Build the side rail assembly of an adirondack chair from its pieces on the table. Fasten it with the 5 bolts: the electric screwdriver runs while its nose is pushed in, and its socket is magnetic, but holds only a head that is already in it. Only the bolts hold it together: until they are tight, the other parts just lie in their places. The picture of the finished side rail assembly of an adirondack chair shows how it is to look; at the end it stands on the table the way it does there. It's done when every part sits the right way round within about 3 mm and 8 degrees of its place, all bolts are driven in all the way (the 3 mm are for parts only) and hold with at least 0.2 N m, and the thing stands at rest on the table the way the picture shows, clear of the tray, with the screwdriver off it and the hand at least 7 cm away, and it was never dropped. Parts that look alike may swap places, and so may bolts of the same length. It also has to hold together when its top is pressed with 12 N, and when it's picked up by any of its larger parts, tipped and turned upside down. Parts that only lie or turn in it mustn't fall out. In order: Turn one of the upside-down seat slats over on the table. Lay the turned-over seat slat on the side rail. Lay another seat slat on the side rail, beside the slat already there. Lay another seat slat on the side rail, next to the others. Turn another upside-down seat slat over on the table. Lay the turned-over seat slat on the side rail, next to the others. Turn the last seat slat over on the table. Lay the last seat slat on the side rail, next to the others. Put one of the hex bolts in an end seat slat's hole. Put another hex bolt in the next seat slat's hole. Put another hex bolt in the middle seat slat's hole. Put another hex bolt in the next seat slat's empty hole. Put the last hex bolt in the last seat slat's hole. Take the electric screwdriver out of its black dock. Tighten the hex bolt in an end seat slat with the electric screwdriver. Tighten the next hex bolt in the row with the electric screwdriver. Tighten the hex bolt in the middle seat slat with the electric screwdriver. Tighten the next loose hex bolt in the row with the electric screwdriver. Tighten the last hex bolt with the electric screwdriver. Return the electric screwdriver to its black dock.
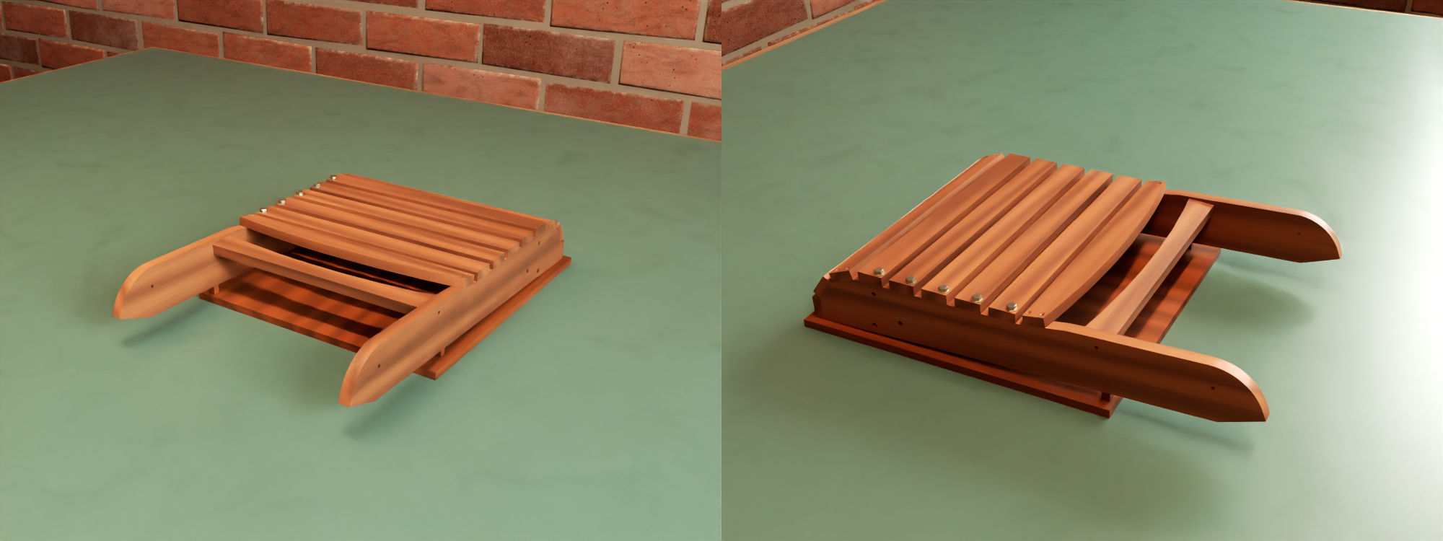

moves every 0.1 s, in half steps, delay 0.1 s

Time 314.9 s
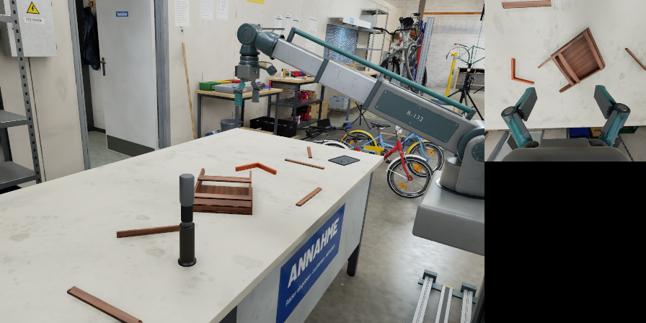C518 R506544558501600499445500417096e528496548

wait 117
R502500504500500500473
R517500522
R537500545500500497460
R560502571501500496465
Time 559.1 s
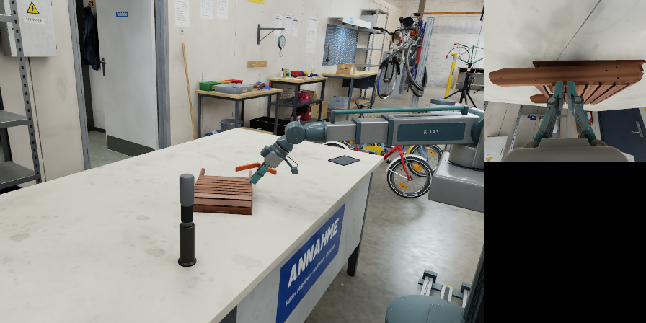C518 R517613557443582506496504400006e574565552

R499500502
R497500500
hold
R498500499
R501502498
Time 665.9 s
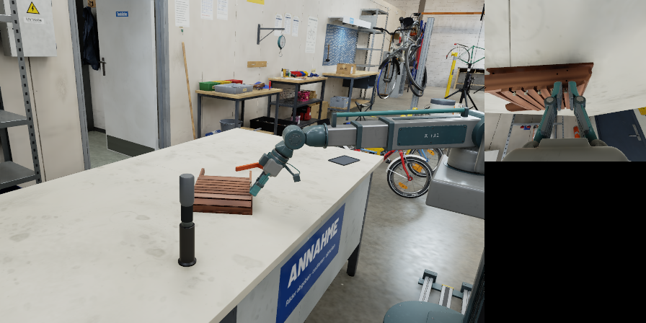C518 R516615533449586501496499400011e570564533

hold
hold
hold
hold
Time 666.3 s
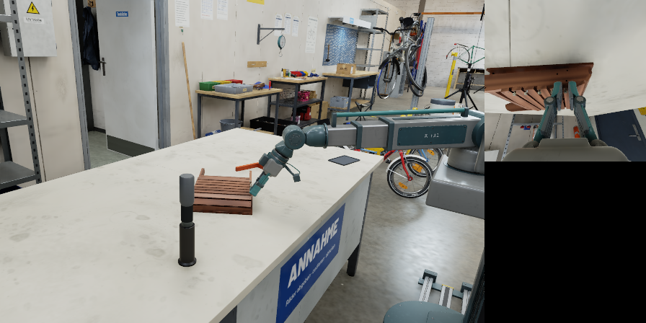C518 R516615533449586501496499400011e570564533

hold
hold
hold
hold
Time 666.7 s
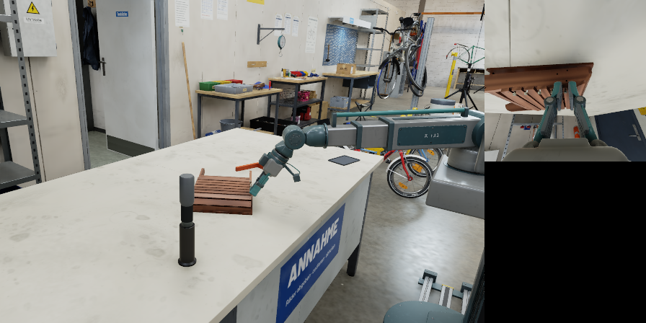C518 R516615533449586501496499400011e570564533

hold
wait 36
R500500500500500500505
R500484500
R498462499500500500511
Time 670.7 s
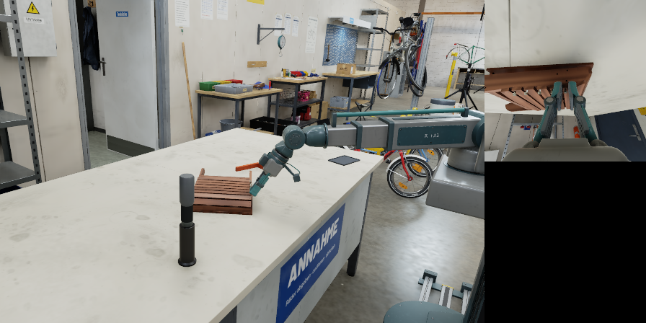C518 R516614533449586501496499400012e570564533

R496428495498502499500
R493398485497502498509
R487378474496504495500
R479370461493506493510
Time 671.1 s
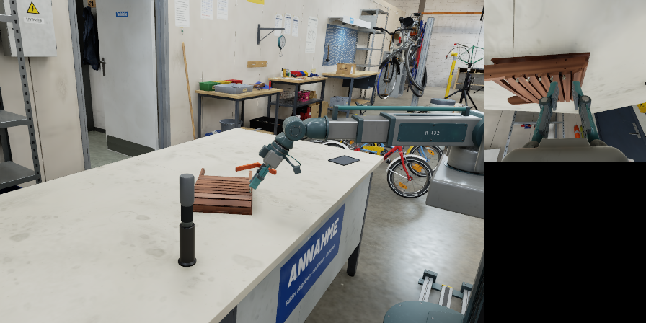C518 R516602532450587500495498400032e569551531

R471374448492510490500
R466378434489512488509
R459388422489514485500
R455396415488516482510
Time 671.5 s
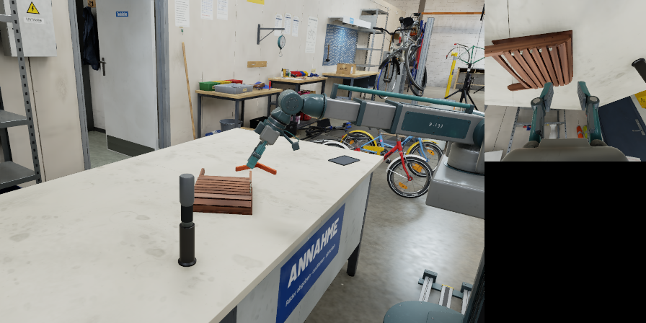C518 R511581523455589499490493401051e560533524

R449408406488518482500
R447418399488520479500
R443432389488520479500
R440444384489522478500
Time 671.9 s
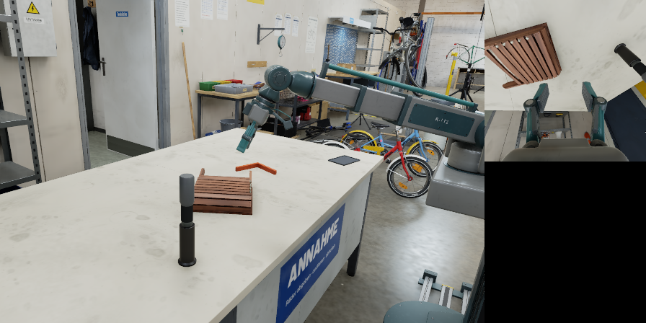C518 R502566508465594497478489403059e545518510

R438460380490524476500
R437474377493524475505
R435486376494524477500
R435494374496524475500
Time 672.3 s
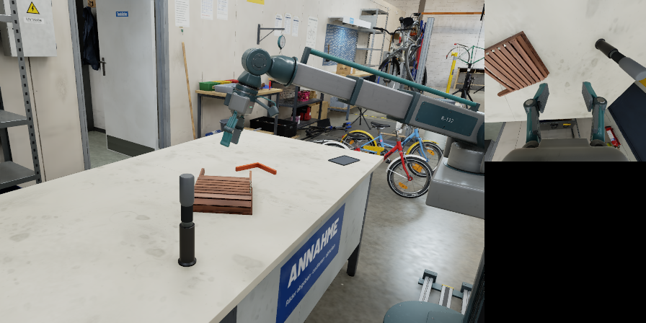C518 R492560488478597496464488408063e527510493

R434498371497526476497
R433498372499526477500
R435500376501524478500
R438500383502522480500
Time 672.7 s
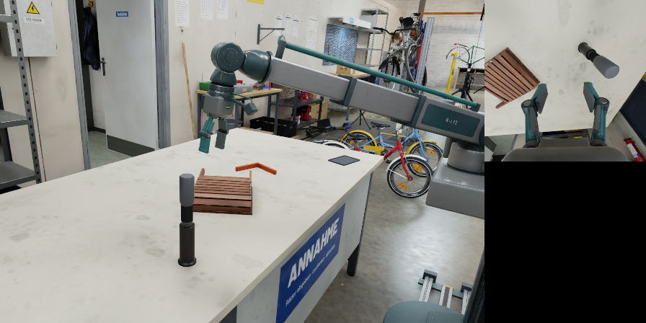C518 R482559470489599497451492413062e513509478

R445504398503518482500
R455508415502514487500
R469518439
R481530465501504496500
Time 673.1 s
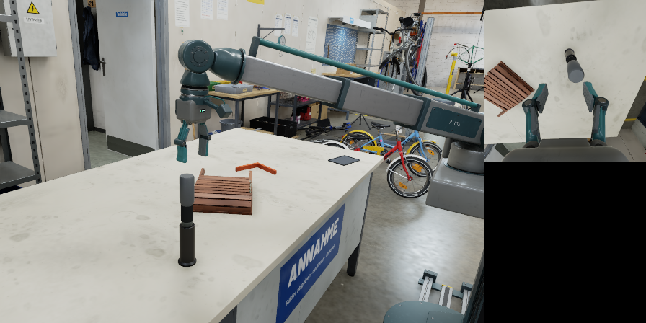C518 R472560451500600499440499420062e495509458

R492530484
R496520495
hold
hold
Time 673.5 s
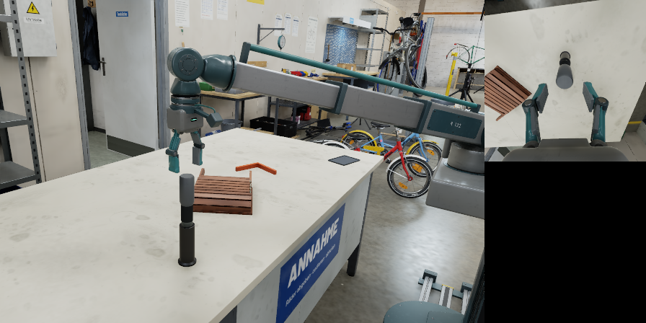C518 R470564448502600499440500420062e493512456

R500502500
hold
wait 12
R500506500
R500528500
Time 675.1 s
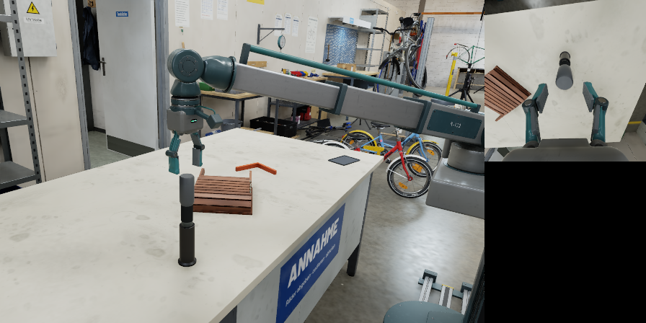C518 R470565448501600499440500420062e493513456

R500554500
R502574501
R502578501
R502570501
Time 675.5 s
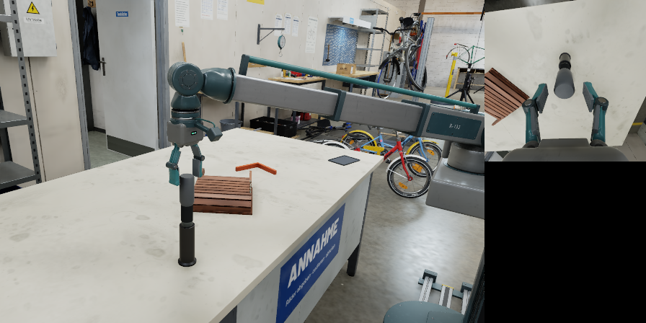C518 R470575448501600499440500420062e493522456

R500554500
R500532500
hold
hold
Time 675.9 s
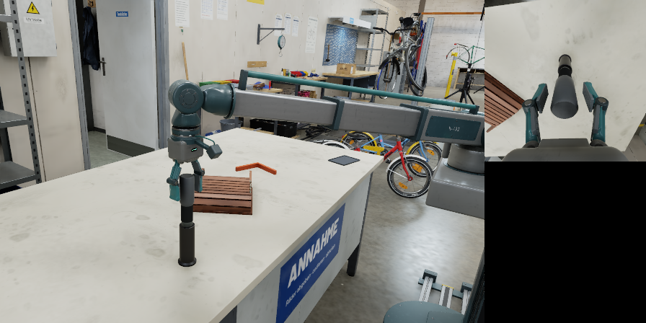C518 R471582448501600499440500420062e494528456

R500500500500500500490
hold
hold
hold
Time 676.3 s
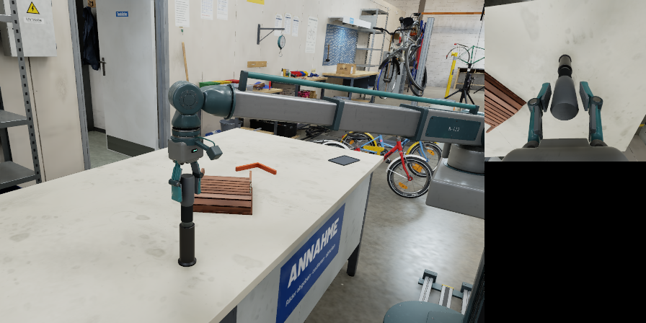C518 R471582448501600499440500420052e494528456

R500500500500500500460
R500500500500500500460
R500500500500500500460
R500500500499500502490
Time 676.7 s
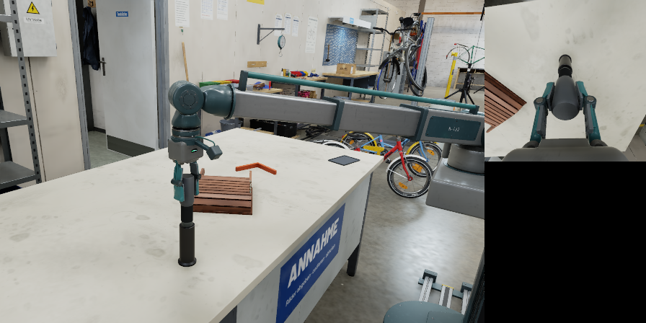C518 R471582448501600499440500420036e494528456

R500500500499500502490
R500500500500500500490
hold
hold
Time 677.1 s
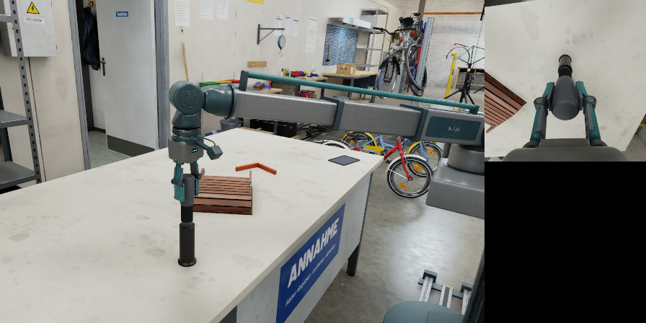C518 R471582448501600499440500420036e494528456

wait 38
R500494500
R500478500
R500450500
R500414500
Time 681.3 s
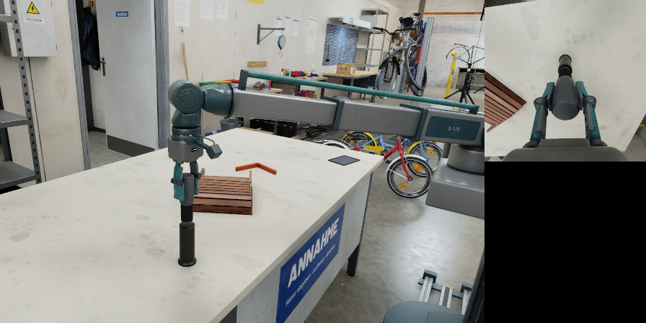C518 R471579448502600499440500420036e494526456

R500388500
R500376500
R502380501
R500398503
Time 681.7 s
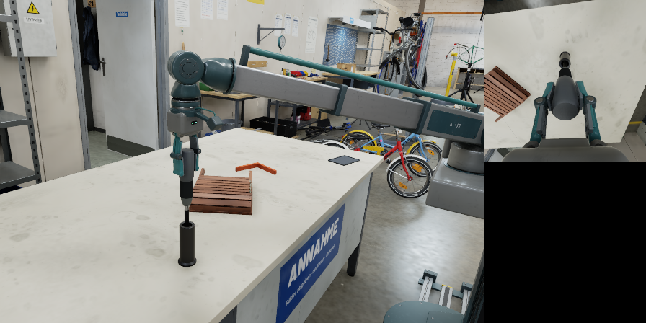C518 R470561448501600499440500420036e493509456

R505424513502502501500
R517454539503506502500
R531476571505510503500
R544488602508514503500
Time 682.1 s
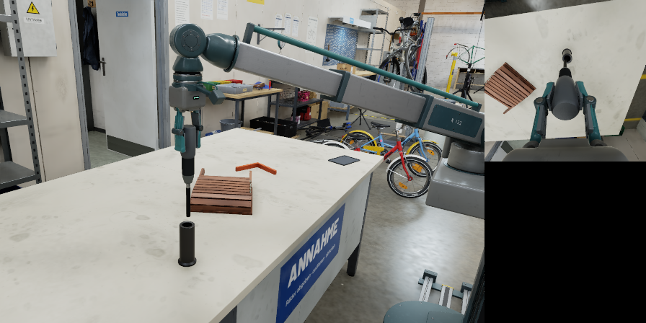C518 R473551453500600501438501422036e496500460

R551492619509516504500
R554496628510518502500
R554498631512518504500
R555498634512518504500
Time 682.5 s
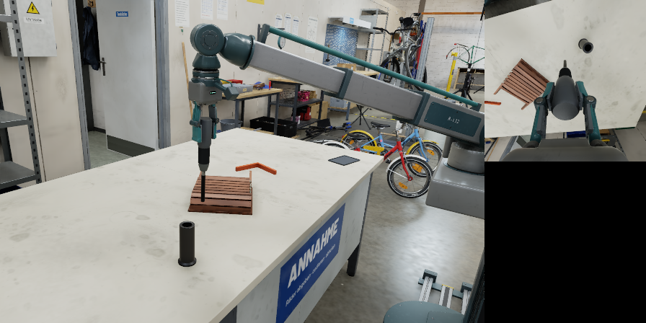C518 R481551473499600506430504428036e506500476

R555498634512516504500
R555498634510516502500
R555498634510516502500
R554498636512518501500
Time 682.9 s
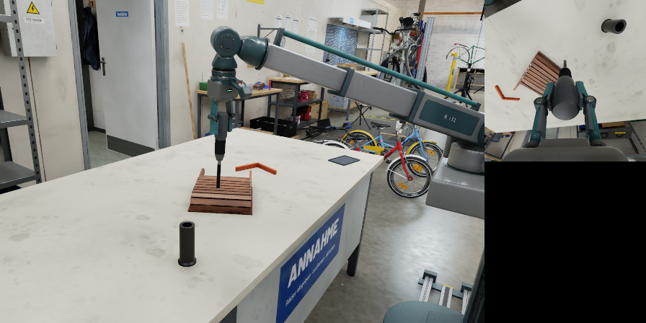C518 R490551495498599512424506436036e516501492

R557498635512518501500
R557500635512518501500
R557502635512516501500
R556508632512516501500
